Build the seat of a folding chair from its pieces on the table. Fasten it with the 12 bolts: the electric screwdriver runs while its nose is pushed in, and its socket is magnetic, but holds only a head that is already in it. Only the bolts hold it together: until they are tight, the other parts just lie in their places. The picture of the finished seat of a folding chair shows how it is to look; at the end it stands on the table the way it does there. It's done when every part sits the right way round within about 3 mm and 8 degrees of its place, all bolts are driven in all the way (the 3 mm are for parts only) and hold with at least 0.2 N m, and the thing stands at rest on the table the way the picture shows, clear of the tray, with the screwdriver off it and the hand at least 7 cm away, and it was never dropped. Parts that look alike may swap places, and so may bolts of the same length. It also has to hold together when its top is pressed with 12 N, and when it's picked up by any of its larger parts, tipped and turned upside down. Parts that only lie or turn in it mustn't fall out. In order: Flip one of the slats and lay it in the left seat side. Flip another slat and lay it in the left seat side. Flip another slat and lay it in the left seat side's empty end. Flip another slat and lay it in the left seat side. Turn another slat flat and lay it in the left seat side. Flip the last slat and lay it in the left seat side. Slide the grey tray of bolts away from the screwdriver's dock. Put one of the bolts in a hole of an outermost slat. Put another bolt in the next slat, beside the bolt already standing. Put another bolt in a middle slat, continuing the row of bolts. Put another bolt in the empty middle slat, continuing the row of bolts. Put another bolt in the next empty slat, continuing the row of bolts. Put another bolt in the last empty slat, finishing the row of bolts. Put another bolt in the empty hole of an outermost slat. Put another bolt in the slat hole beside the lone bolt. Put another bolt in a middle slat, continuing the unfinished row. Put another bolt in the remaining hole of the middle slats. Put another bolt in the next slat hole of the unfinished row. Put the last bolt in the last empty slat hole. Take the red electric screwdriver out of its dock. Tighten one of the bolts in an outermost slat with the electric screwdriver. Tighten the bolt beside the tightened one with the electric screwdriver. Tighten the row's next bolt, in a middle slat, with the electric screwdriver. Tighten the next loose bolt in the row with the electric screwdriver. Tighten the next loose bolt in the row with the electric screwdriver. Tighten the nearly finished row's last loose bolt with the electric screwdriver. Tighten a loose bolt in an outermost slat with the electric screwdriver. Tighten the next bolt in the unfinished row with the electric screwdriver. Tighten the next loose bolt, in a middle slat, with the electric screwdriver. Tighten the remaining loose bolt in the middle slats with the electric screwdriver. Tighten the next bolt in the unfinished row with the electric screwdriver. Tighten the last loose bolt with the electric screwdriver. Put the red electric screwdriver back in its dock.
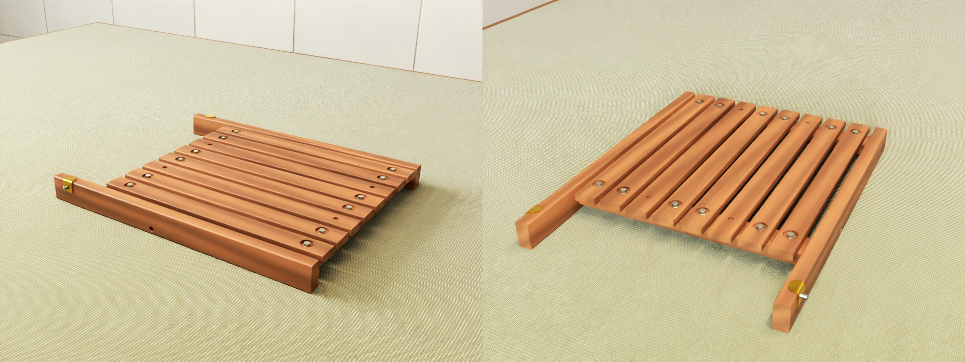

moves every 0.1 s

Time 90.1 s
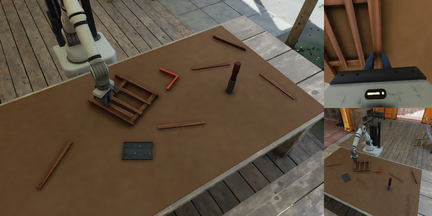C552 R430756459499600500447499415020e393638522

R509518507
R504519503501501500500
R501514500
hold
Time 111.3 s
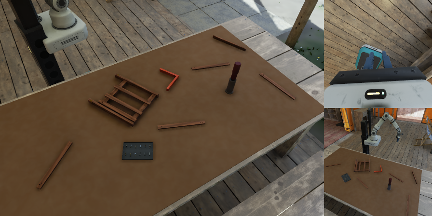C552 R428737702500600499592500461024e381613655

hold
R498499500
R504501498500501500500
R504501497
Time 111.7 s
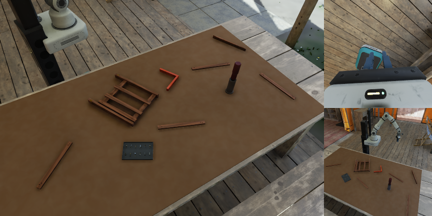C552 R428737702500600499592500461024e380613655

R501499496500501500500 B504501490
R502499496500501500500 B507501486
R506500495500502500500 B511500479
R510501492500503500500 B514500470
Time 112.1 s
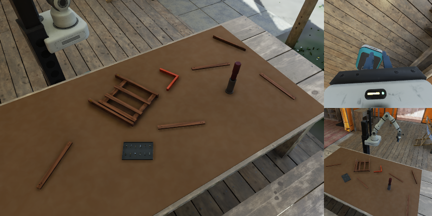C552 R432736701500600499591500458024e383613655

R511500488500503500500 B517500460
R513500485500504500500 B522498450
R514500483500504500500 B526498440
R514501482500504500500 B529497431
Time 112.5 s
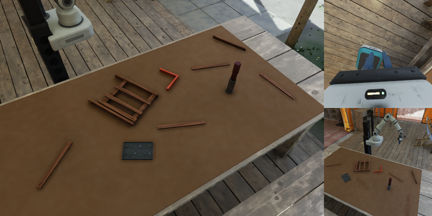C552 R451737692500600500585500447024e396613654

R512500482500505500500 B533495423
R511500482500504500500 B537493418
R510501484500503500500 B540492414
R504500488500502500500 B542491410
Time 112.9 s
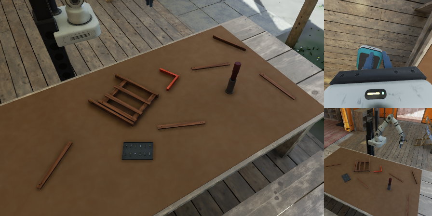C552 R482737668500600500567500426024e416613647

R502499491500502500500 B547487414
R505502493 B548486415
R502501499 B546488417
R494496503499499499500 B551483424
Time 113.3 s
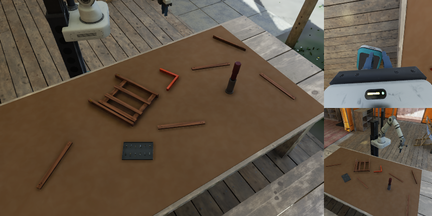C552 R506736642500600500547500412024e440613636

R501501503500498500500 B554479427
R503503498 B553481418
R497497496500501500500 B555478414
R499499491500501500500 B557472419
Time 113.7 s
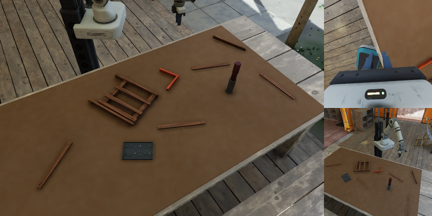C552 R531736609500600500525500403024e462613622

R501503487 B557472409
R496499490499501500500 B557470404
R496498491 B560465415
R501503491501500500500 B557465415
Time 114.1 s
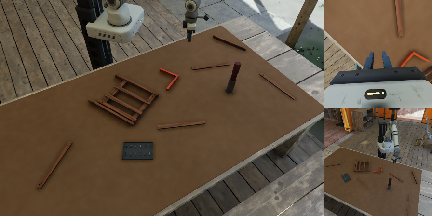C552 R544737566499600500498500400024e482613600

R499500500 B554465413
R498497503 B555460425
R502502499500498500500 B552458427
R500501501 B547458421
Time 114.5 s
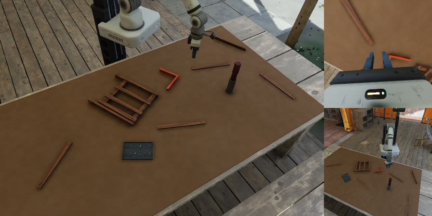C552 R547737530500600500475500403024e495613577

R497497502 B547454431
R501501499500498500500 B544451440
B539451436
R501497505500498500500 B537448444
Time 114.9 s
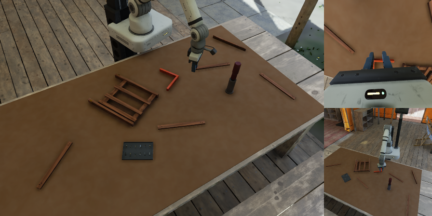C552 R545736502500600499459499409024e503613556

R503500501500498500500 B535445454
R505501503500497500500 B529445455
R505498507 B525443461
R505499505500498500500 B522440471
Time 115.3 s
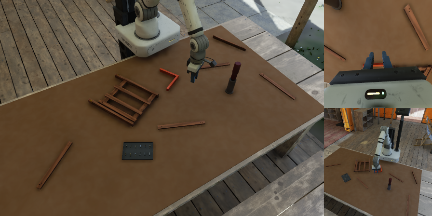C552 R543736482500600500450500413024e507613540

R507501504500497500500 B517440475
R509500506500496500500 B512439481
R509499507500497500500 B508437492
R512500507500497500500 B504437501
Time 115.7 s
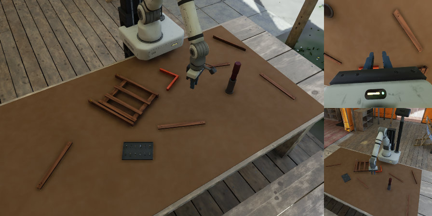C552 R542737473499600500448500415024e510613532

R514500510500496500500
R513499510500496500500
R509499508500497500500
R501500501
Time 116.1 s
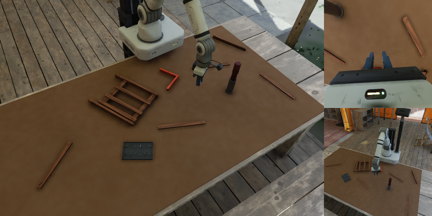C552 R550736478499600500454500411024e513613533

R494500495500502500500
R493500495
R496499498
R498500499
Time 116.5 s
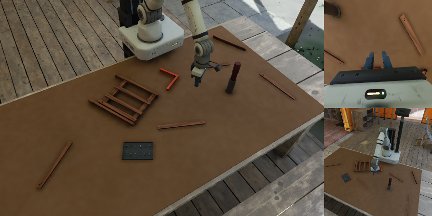C552 R548737476499600500452500412024e512613533

hold
hold
B500500500
hold
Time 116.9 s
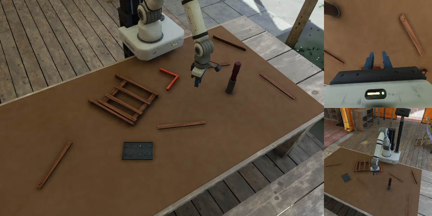C552 R548737476499600500452500412024e513613533

hold
R499499500
R497499500
R498500498500501500500
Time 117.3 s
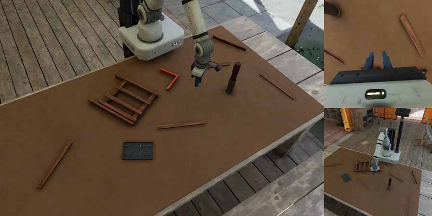C552 R548737476499600500453500412024e513613533

hold
hold
hold
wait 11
R500500500500500500516
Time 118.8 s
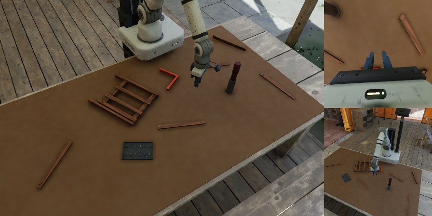C552 R547737476499600500452500412024e512613533

R500502496501498502500
R501505491503495506500
R502508485505492510500
R503509482506490512500
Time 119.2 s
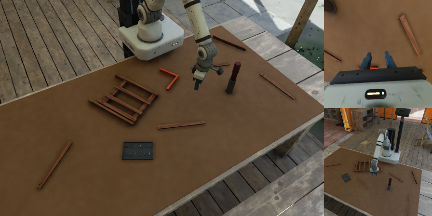C552 R548738473491600504458500409040e516617528

R503510481505490513500
R503509480504490514500
R503509480504490514500
R503509480504489514500
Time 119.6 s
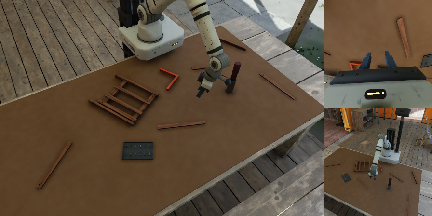C552 R549742464471595508472500404040e524629520

R503509480503489514500
R503508479503490515500
R503508479502490515500
R504508479501489514500
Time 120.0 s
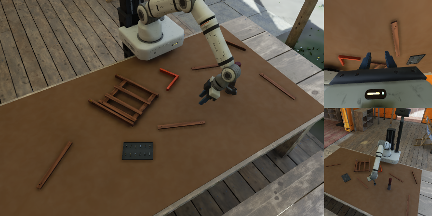C552 R550746455450586506487500401040e533642513

R503507479501489514500
R503507478500489515500
R503510478500490515500
R504513478499490514500
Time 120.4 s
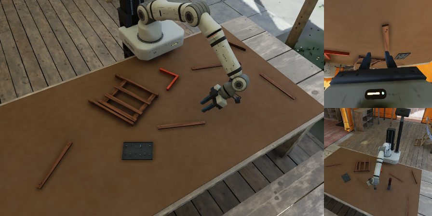C552 R552749446433574498503500400040e541658509

R502517482499491512500
R502522488499493508500
R501523493499496505500
R500522496
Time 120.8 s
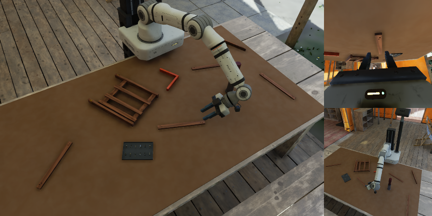C552 R553757440425565491512500401040e545672507

R500516498
hold
hold
hold
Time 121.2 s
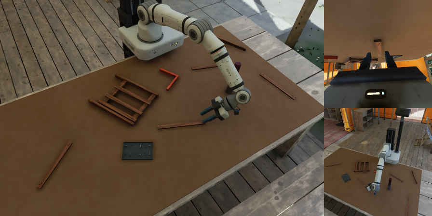C552 R553762440424564490513500401040e546676506

hold
hold
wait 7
R500503500500499500493
R501510499
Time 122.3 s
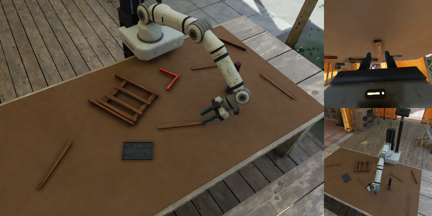C552 R553762439424564490513500401040e546676506

R502515499
R501514499
R500511500
R500509500
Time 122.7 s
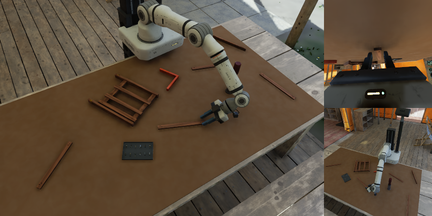C552 R553768439424564490514500401033e547681505

R500507500
R500504500
hold
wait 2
R500500500500500500482
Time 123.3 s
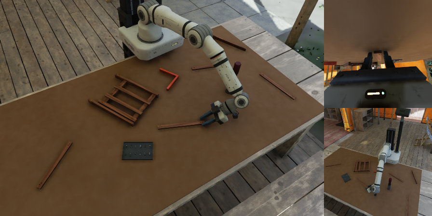C552 R553770439424564489514500401033e547683505

hold
hold
hold
hold
hold
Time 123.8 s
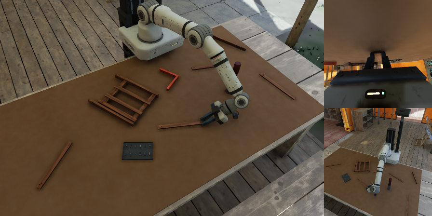C552 R554770439424564489514500401020e547683505

R500500500500500500493
R500500500500500500504
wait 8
R500494500
R500483500
R499473500500500499500
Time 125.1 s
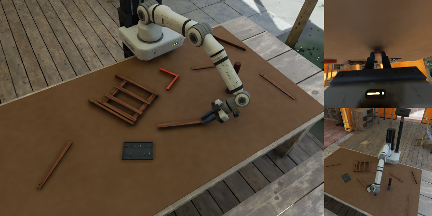C552 R554767439424564489514500401020e547680506

R498467500500500497500
R495462499501500493500
R493458498502501488500
R490455498503501484500
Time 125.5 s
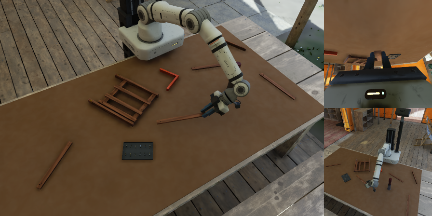C552 R552752438431572490514500401020e542663507

R489454498503500482500
R489454498502500482500
R489455498502500482500
R489459498503500481500
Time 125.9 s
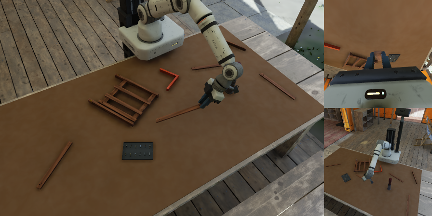C552 R547733438452588493514499401020e529640511

R490463497503500481500
R491468497503500481500
R491471497503500482500
R489474497503500482500
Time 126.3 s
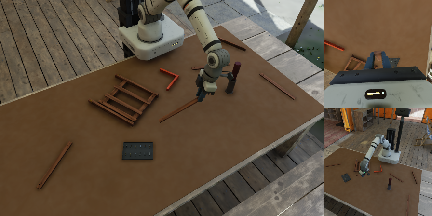C552 R543717436482598498514500401020e516628515

R489476496503500481500
R489479496503501481500
R489481496503501481500
R490483496502500482500
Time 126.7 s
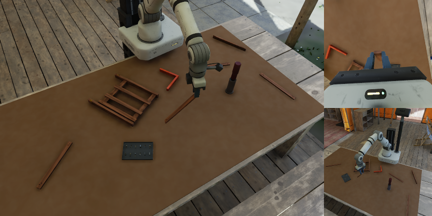C552 R538709435510600502513501401020e505622517

R490484496502500482500
R491488497503500481500
R491490497503500481500
R491493497502500481500
